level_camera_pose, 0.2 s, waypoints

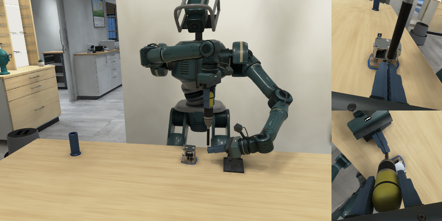R 161 276 1023, 0 100 0, -56 0 -83, 35. L 170 471 1019, -90 26 35, 36 0 93, 2. Base. Camera 530, -1 28 96, 100 3 0
R540569506500600500444500417035 L543618505410526535536500593002 B500500500

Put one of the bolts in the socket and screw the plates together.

R540570506500600500444499417000 L543618505410526535536500593003
